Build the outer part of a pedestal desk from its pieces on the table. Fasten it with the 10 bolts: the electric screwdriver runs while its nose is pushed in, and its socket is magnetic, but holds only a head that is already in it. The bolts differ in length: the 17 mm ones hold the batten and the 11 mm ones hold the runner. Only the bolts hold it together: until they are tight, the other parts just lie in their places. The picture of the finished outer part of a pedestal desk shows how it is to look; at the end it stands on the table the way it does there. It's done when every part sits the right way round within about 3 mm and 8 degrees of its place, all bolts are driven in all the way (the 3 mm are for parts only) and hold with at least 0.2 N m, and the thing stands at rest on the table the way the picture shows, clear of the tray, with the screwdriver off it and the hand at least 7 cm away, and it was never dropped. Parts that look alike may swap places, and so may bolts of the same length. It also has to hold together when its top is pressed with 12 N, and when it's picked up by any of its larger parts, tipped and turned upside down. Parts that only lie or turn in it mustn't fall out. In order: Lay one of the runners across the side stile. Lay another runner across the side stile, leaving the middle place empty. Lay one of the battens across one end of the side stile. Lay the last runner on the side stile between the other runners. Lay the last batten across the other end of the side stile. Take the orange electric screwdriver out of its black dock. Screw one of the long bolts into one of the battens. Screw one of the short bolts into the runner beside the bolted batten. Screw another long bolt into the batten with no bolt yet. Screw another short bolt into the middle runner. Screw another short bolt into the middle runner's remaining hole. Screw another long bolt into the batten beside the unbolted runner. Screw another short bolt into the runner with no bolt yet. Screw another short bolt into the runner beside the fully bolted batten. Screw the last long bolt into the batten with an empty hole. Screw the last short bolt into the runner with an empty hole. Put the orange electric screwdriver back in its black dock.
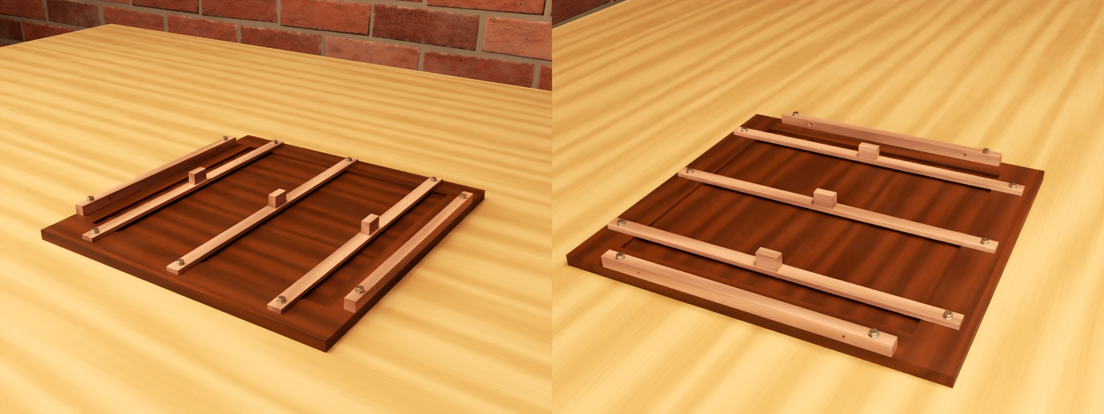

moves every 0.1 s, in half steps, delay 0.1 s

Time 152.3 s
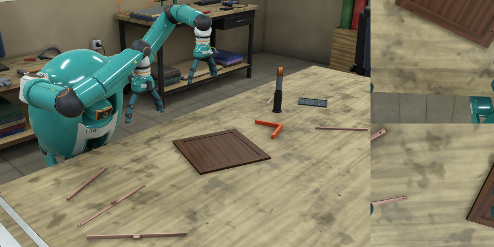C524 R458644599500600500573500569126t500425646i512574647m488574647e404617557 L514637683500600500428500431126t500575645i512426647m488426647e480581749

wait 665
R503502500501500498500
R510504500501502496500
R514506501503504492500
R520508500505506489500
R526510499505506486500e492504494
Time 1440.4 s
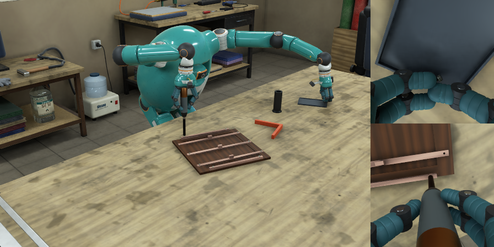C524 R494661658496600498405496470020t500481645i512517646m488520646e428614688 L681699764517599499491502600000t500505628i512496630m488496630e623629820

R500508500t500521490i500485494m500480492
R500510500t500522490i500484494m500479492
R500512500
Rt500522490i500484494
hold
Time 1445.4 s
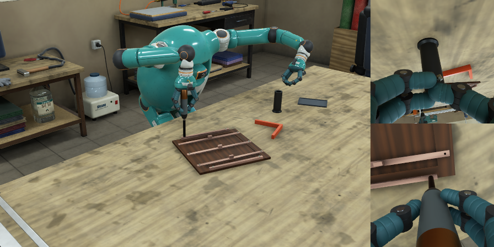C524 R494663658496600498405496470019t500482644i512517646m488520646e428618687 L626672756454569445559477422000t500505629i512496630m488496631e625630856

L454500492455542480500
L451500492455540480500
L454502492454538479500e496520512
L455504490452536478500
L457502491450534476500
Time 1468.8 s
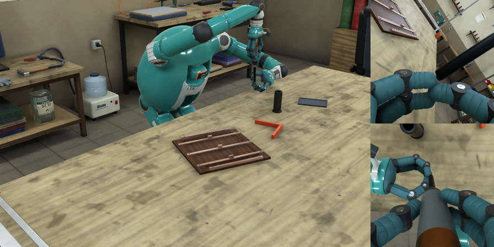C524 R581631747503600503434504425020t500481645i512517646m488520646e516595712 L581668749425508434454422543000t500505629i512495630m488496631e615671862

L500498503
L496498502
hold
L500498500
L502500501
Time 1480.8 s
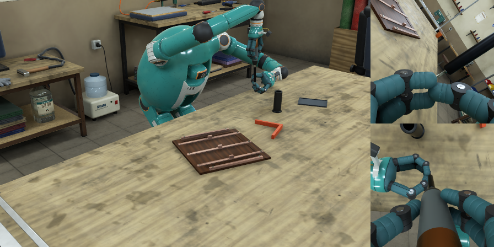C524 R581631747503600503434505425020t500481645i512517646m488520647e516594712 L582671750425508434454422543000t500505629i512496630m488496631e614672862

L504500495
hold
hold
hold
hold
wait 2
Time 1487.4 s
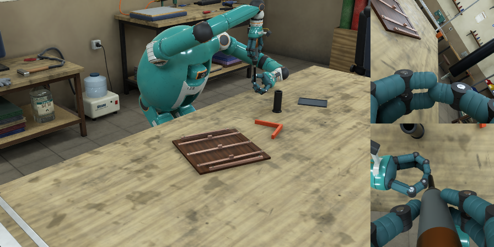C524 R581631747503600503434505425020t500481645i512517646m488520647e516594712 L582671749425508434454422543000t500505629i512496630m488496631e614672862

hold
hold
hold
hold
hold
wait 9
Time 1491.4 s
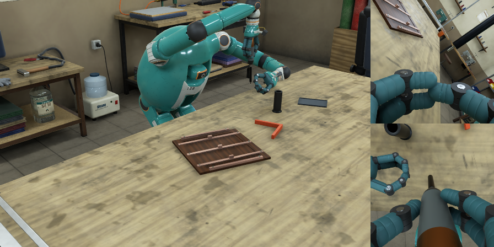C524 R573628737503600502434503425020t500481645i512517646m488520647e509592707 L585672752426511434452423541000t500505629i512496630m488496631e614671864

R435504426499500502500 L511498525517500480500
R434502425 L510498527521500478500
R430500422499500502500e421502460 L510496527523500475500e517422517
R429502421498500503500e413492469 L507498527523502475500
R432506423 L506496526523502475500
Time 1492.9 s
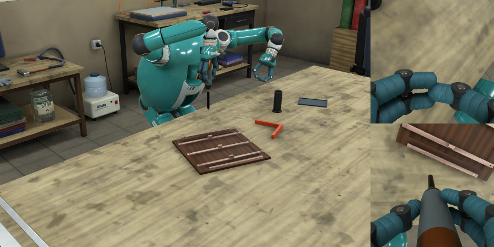C524 R519638676499600499434498425020t500481645i512517646m488520646e450601685 L593672774463587467408461502000t500505629i512496630m488496631e622631868

R436526424 L507498525523500475500
R438526425499500502500 L505498524523500475500
R440526429498500503500 L505498521522500476500
R438526433 L505498521521500478500
R440530437 L506498519520500480500
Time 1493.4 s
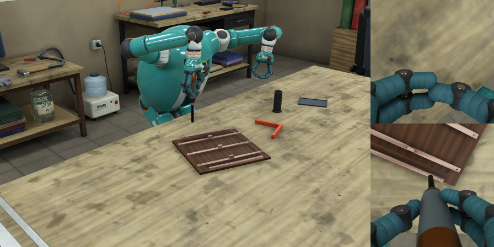C524 R501645656497600498434497425020t500481645i512517646m488520646e438606686 L596672781484598486401484496000t500505629i512496630m488496631e624629861

R445534440497500500500 L505498516517500483500
R461540455 L503500512512500487500
R479546478e486504505 L503500510508500489500
R494538495 L501500508507500493500e503492490
R500522500e494502501 L501500506505500496500
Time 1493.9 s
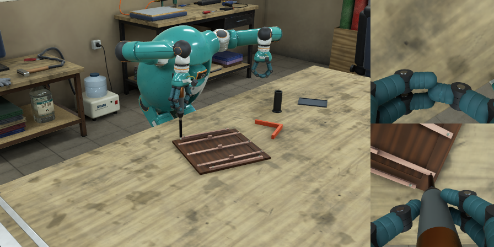C524 R490657644497600497434496425020t500481645i512517646m488520646e432609687 L597672785498600498400498495000t500505629i512496630m488496631e625629854

R500510500 L500498503502500497500e501498496
R500502500e500494500
hold
hold
hold
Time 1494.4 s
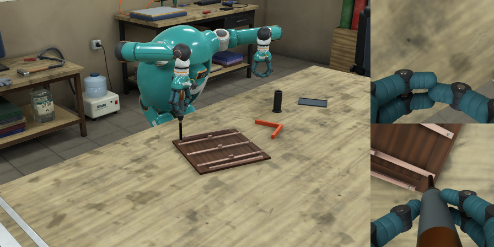C524 R490659644497600496434495425020t500481645i512517646m488520646e431609688 L597671785500600500400500495000t500505629i512496630m488496631e625627853

hold
hold
hold
hold
hold
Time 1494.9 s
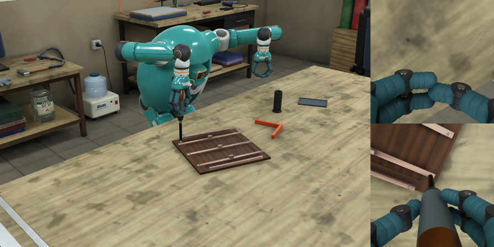C524 R490659644497600496434495425020t500481645i512517646m488520646e431609688 L597671785500600500400500495000t500505629i512496630m488496631e625627853

hold
hold
hold
hold
hold
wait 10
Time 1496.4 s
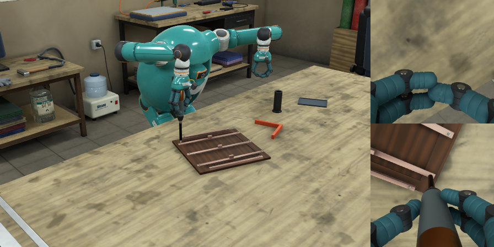C524 R490659644497600496434495425020t500481645i512517646m488520646e431609688 L597671785500600500400500495000t500505629i512496630m488496631e625627853

hold
hold
hold
hold
hold
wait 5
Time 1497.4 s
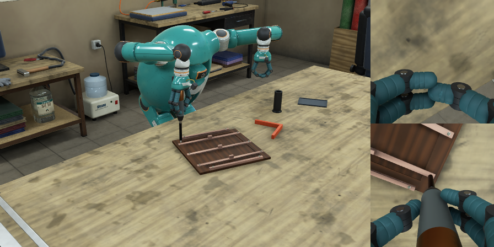C524 R490659644497600496434495425020t500481645i512517646m488520646e431609688 L597671785500600500400500495000t500505629i512496630m488496631e625627853

hold
hold
hold
hold
hold
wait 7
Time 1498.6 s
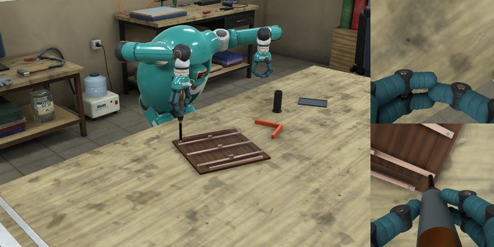C524 R490659644497600496434495425020t500481645i512517646m488520646e431609688 L597671785500600500400500495000t500505629i512496630m488496631e625627853

R498500499502500501500
R498504499
R498506499
R499508502
R499508502
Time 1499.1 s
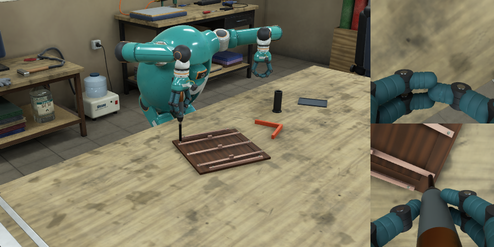C524 R490660644497600497434496425020t500481645i512517646m488520646e431610687 L597671785500600500400500495000t500505629i512496630m488496631e625627853

hold
R500500500
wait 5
R500500500
R500502500
R502502501
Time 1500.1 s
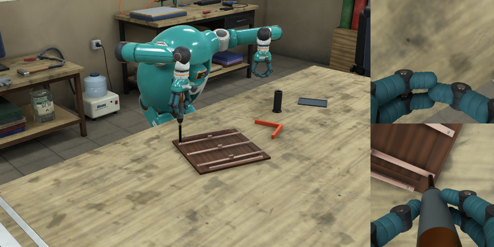C524 R490662644497600497434496425020t500481645i512517646m488520646e431610687 L597671785500600500400500495000t500505629i512496630m488496631e625627853

R502502501
R500504500
hold
hold
hold
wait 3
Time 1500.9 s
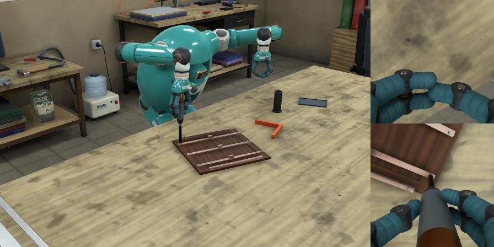C524 R490662644497600497434496425020t500481645i512517646m488520646e431610687 L597671785500600500400500495000t500505629i512496630m488496631e625627853

R500504500t500522490i500485494m500481493
R500508500t500523489i500484493m500480492
R499510502
R499510502m500479492
hold
R498510499
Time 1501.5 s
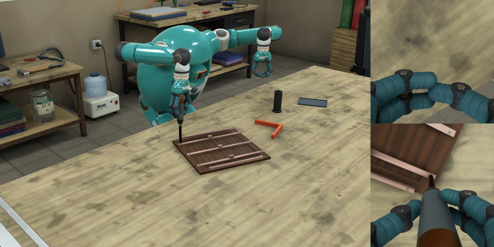C524 R490663644497600497434496425019t500482644i512517646m488520646e431610687 L597671786500600500400500495000t500505629i512496630m488496631e625627853

R498512499
Ri500484494
R498510499
R498512499
hold
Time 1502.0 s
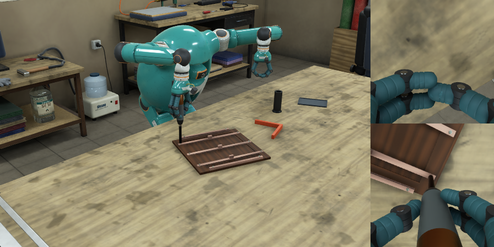C524 R490664644497600497434496425019t500482644i512517646m488520646e431610687 L597671786500600500400500495000t500505629i512496630m488496631e625627853

R500512500
hold
R498512499t500522490
hold
R498512499
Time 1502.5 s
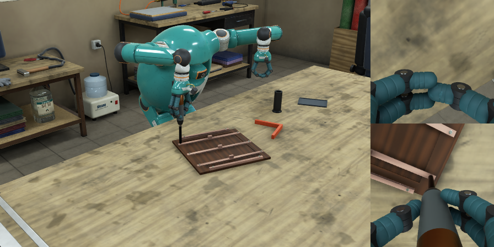C524 R490664644497600497434495425019t500482644i512517646m488520646e431611687 L597671786500600500400500495000t500505629i512496630m488496631e625627853

hold
hold
hold
R498512499e496536492
hold
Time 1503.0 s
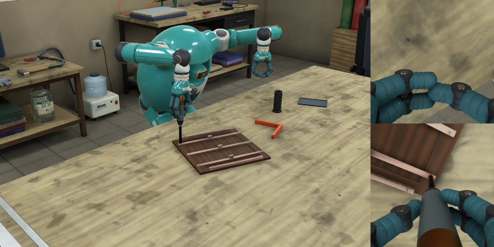C524 R490664644497600497434495425019t500482644i512517646m488520646e431611687 L597671786500600500400500495000t500505629i512496630m488496631e625627853

R496514499
hold
R500512500
hold
hold
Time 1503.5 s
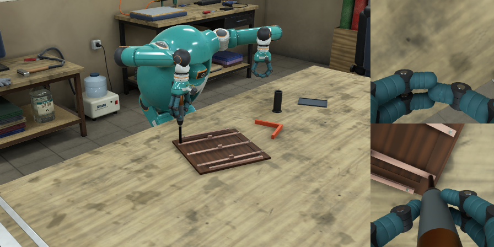C524 R490664644497600497434496425019t500482644i512517646m488520646e430615686 L597671786500600500400500495000t500505629i512496630m488496631e625627853

R498514499
hold
hold
hold
hold
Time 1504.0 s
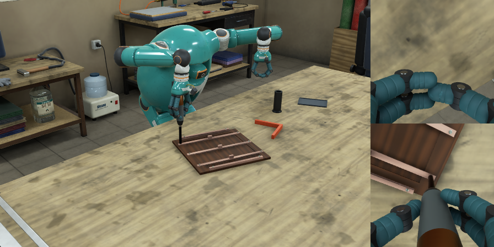C524 R490664644497600497434496425019t500482644i512517646m488520646e430615686 L597671786500600500400500495000t500505629i512496630m488496631e625627853

hold
hold
hold
R500514500
hold
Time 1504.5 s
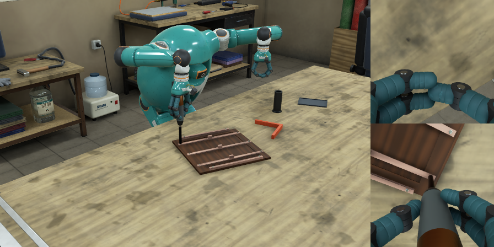C524 R490665644497600497434496425019t500482644i512517646m488520646e430615686 L597671786500600500400500495000t500505629i512496630m488496631e625627853

hold
hold
hold
hold
hold
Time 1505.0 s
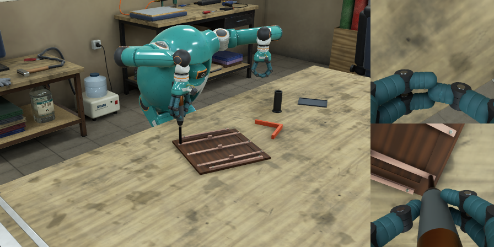C524 R490665644497600497434495425019t500482644i512517646m488520646e430615686 L597671786500600500400500495000t500505629i512496630m488496631e625627853

hold
hold
R498514499
hold
hold
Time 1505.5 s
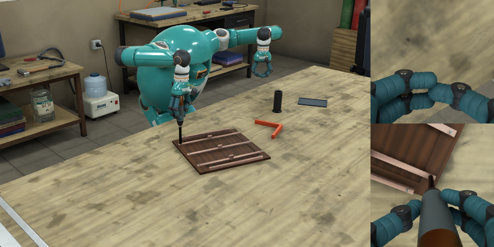C524 R490665644497600497434495425019t500482644i512517646m488520646e430615686 L597671786500600500400500495000t500505629i512496630m488496631e625627853

hold
hold
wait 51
R497512498503500500500t500521491i500485495m500480492
R492510494505500496500t500519492i500486496m500481493
R485506487511500488500i500487496
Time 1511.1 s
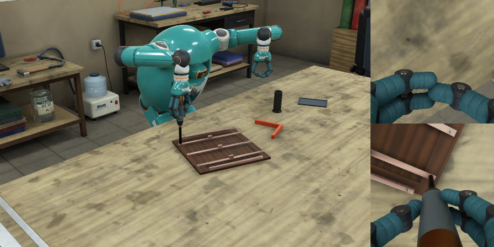C524 R490665644498600498434497425020t500482644i512517646m488520646e430615686 L597671786500600500400500495000t500505629i512496630m488496631e625627853

R473504476520500480500t500518493m500482494
R463506469525500476500i500487496
R461512465527500473500t500517493
R464518464528500471500i500488496m500483494
R466522465529500474500
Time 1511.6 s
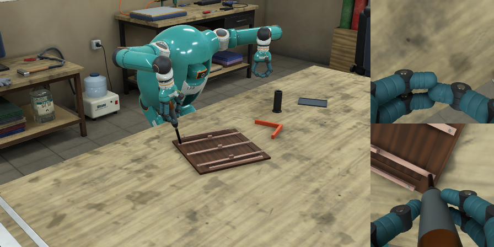C524 R482665637519597517436525427020t500481644i512517646m488520646e428616687 L597671786500600500400500495000t500505629i512496630m488496631e625627853

R472518470524500478500
R481504481517498483500
R495480494506498492500
R511452505494500505500
R526432519481500519500
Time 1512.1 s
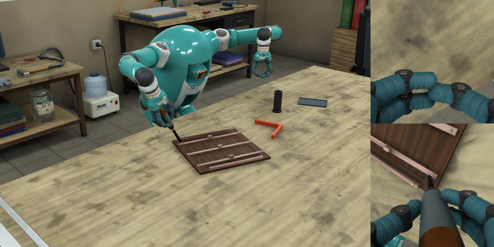C524 R477665632533589531442545432020t500481644i512517647m488520647e434621684 L597671785500600500400500495000t500505629i512496630m488496631e625627853

R541424535469500532500
R545426543462500539500
R543434543464500536500
R535446537472500529500
R523464526483500520500
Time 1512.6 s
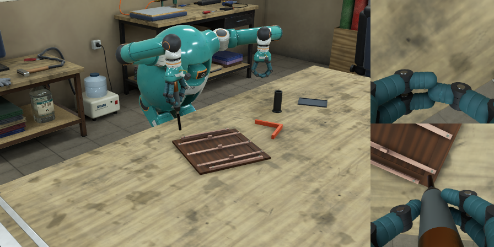C524 R487646641504600503434505425020t500481644i512517647m488520647e432612686 L597671786500600500400500495000t500505629i512496630m488496631e625627853

R515478516492500511500
hold
hold
hold
hold
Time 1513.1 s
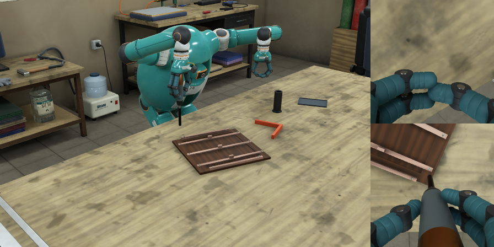C524 R490642644496600497434495425020t500481644i512517647m488520647e435611685 L597671785500600500400500495000t500505629i512496630m488496631e625627853

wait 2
B503503500
B510509500
R504498501 B518516499
B526523498
B531528498
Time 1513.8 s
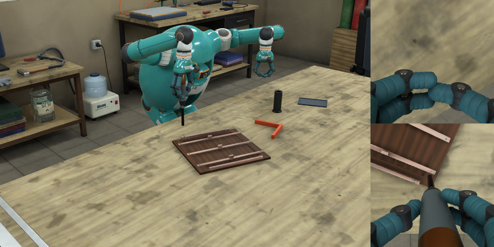C524 R494642643497600497434496425020t500481644i512517647m488520647e441611685 L602671785501600500400501495000t500505629i512496630m488496631e630627853

L503502500 B534531498
B534531499
B532529499
B528525499
B521519498
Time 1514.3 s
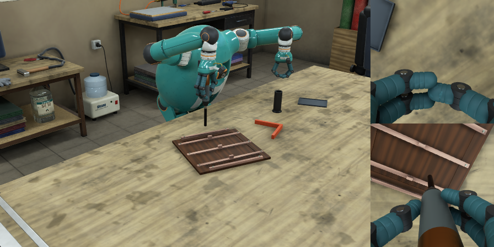C524 R516642642496600497434496425020t500481644i512517647m488520647e464611684 L624672783500600500400500495000t500505629i512496630m488496631e655627850

B513512499
hold
R494498501498500499500
hold
hold
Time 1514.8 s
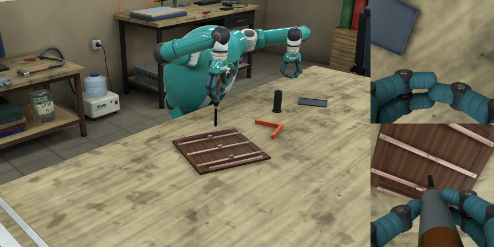C524 R526642641496600497433495426020t500481644i512517647m488520647e472611683 L635672782500600500400500496000t500505629i512496630m488496631e663627849

hold
hold
hold
hold
hold
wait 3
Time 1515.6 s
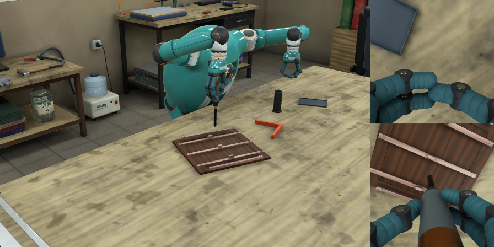C524 R526642641497600497433495426020t500481644i512517647m488520647e472611683 L635671782500600500400500496000t500505629i512496630m488496631e663627849

Rt500516494
hold
R502498501
R506496509500498500500t500517493
R513494519500496500500
R525490533500494500500
